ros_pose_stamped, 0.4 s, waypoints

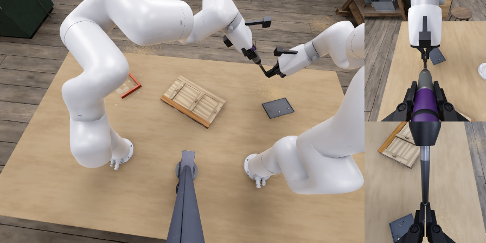R 471 -350 187, 0 55 -84, 100 0 0, 2. L 471 -209 299, 0 -70 -71, -100 0 0, 29. Camera -100 7 785, 41 5 -91, 12 -99 0
right_pose: {position: {x: 0.4709, y: -0.3497, z: 0.1866}, orientation: {x: -0.678, y: -0.678, z: -0.200, w: 0.203}}
right_gripper: {position: 0.0019}
left_pose: {position: {x: 0.4709, y: -0.2085, z: 0.2987}, orientation: {x: 0.653, y: -0.654, z: 0.270, w: 0.269}}
left_gripper: {position: 0.0292}

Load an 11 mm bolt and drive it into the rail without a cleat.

right_pose: {position: {x: 0.4711, y: -0.3452, z: 0.1937}, orientation: {x: -0.698, y: -0.695, z: -0.122, w: 0.123}}
right_gripper: {position: 0.0000}
left_pose: {position: {x: 0.4699, y: -0.2112, z: 0.2979}, orientation: {x: 0.652, y: -0.654, z: 0.271, w: 0.270}}
left_gripper: {position: 0.0000}
